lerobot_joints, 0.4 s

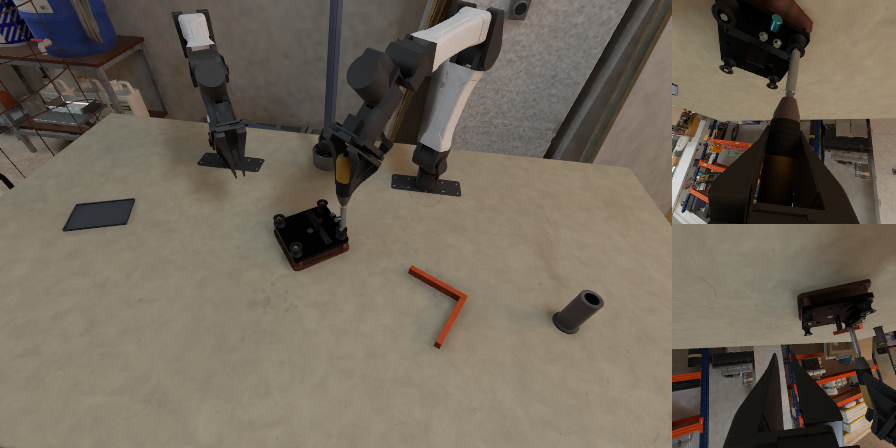R joints 32 -46 142 32 87 -4, 265 -166 134, 64 45 -62, -59 81 -2, 16. L joints 37 -17 112 39 90 0, 329 97 190, 57 -43 -70, 60 80 0, 34. Camera 841 160 618, -68 -11 -73, -17 99 1
{"right_j1.pos": 31.8, "right_j2.pos": -45.7, "right_j3.pos": 142.4, "right_j4.pos": 32.1, "right_j5.pos": 87.2, "right_j6.pos": -3.5, "right_grip.pos": 22, "left_j1.pos": 37.0, "left_j2.pos": -16.8, "left_j3.pos": 112.5, "left_j4.pos": 38.9, "left_j5.pos": 90.1, "left_j6.pos": 0.1, "left_grip.pos": 45}

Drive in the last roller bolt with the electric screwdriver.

{"right_j1.pos": 31.8, "right_j2.pos": -45.7, "right_j3.pos": 142.4, "right_j4.pos": 32.1, "right_j5.pos": 87.2, "right_j6.pos": -3.5, "right_grip.pos": 22, "left_j1.pos": 37.0, "left_j2.pos": -16.1, "left_j3.pos": 112.5, "left_j4.pos": 36.7, "left_j5.pos": 90.0, "left_j6.pos": -0.1, "left_grip.pos": 32}
